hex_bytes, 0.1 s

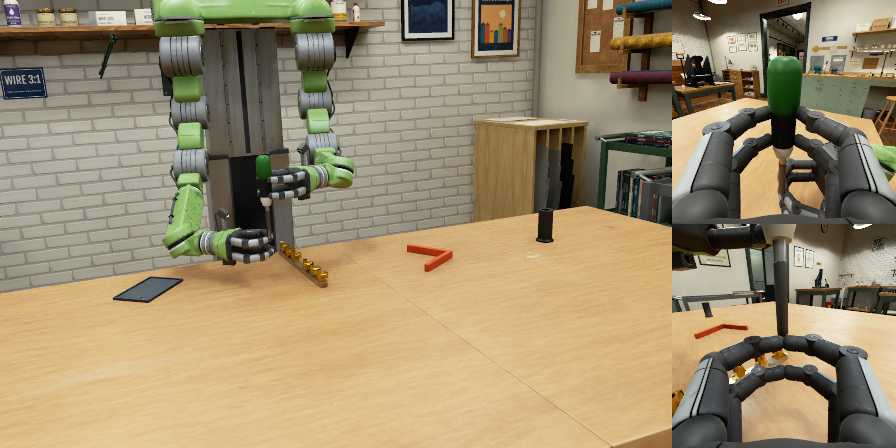R -170 388 1332, 94 0 -33, -33 0 -94, 0, tips 18 -7 130, 18 6 130, -18 6 130, -18 -6 130. L -172 246 1339, -66 -2 -75, -75 1 66, 21, tips 19 18 145, 18 -19 145, -18 -19 145, -18 18 145. Base. Camera 1242, -1 25 97, 100 5 0

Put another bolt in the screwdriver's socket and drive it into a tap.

7FB7F7803800800800FFF800800800800800800800800800800800800800800800800800800F30800800800800800800800800800800800800800800800
